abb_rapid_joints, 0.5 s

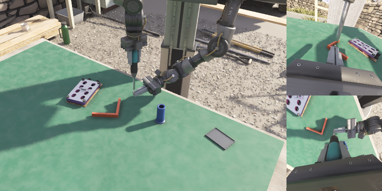R joints 90 19 -115 125 -69 -14 145, 381 -149 286, 0 0 -100, -74 67 0, 33. L joints 15 -1 -100 54 48 3 -142, 373 -143 89, 70 -70 -18, -71 -71 0, 2. Torso joints 947. Base. Camera 1385 147 926, -76 -19 -63, -25 97 2
T_ROB_R: MoveAbsJ [89.7,19.0,-114.8,124.6,-69.3,-14.1,145.1], vmax, fine, tool0;
T_ROB_R: g_MoveTo 33.2;
T_ROB_L: MoveAbsJ [14.5,-1.1,-99.6,53.5,47.5,3.0,-141.8], vmax, fine, tool0;
T_ROB_L: g_MoveTo 1.7;
Set_torso [946.6];
Set_base [0.0,0.0,0.0];

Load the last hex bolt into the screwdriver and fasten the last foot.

T_ROB_R: MoveAbsJ [87.6,18.9,-115.5,122.9,-68.7,-16.0,143.6], vmax, fine, tool0;
T_ROB_R: g_MoveTo 0.0;
T_ROB_L: MoveAbsJ [14.5,-0.9,-99.6,53.9,47.6,2.9,-141.9], vmax, fine, tool0;
T_ROB_L: g_MoveTo 0.3;
